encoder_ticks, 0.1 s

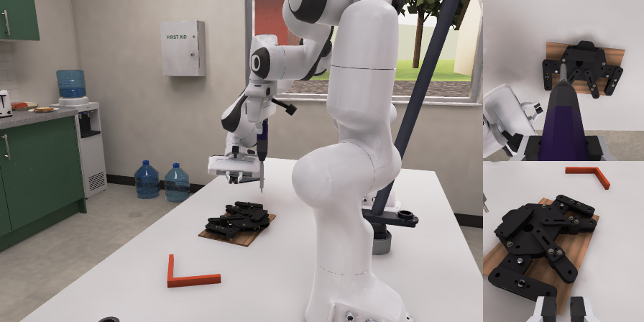R joints -46 38 54 134 44 45 37, 495 -149 109, -25 84 -49, 95 32 7, 11. L joints 32 -4 23 125 1 58 54, 363 -70 324, 2 -1 -100, 0 100 -1, 34. Camera 17 1081 545, 33 -91 -26, -94 -34 -1
1530,2483,2664,3575,2544,2556,2468,11,2410,2001,2308,3466,2057,2708,2665,34

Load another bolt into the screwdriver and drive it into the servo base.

1590,2471,2640,3554,2484,2563,2498,11,2412,2003,2311,3506,2056,2672,2669,24
